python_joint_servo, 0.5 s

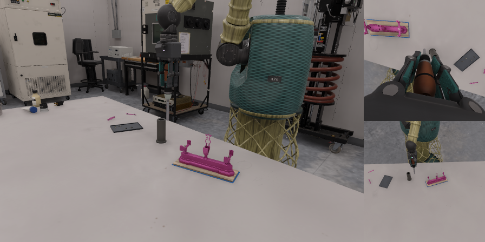R joints 158 -9 -35 131 32 -40 -29, 495 -426 279, 0 0 -100, -47 -88 0, 28. Torso joints 605. Camera 1378 -160 429, -92 -22 -32, -24 97 3
arm.servo_j([2.749, -0.163, -0.613, 2.279, 0.559, -0.698, -0.498])
arm.gripper.move(0.028)
torso.move(0.605)

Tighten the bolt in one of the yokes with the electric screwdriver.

arm.servo_j([2.681, -0.212, -0.444, 2.169, 0.572, -0.709, -0.507])
arm.gripper.move(0.000)
